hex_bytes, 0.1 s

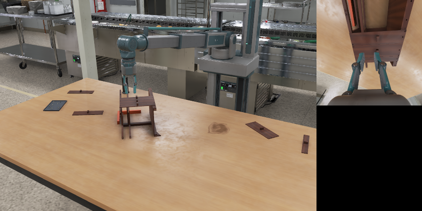R -150 547 1442, 0 100 -1, 100 0 9, 26. Base. Camera 763, -1 40 92, 100 3 0

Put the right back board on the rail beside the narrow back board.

8FA7597F67FE7FF813BA8800800800
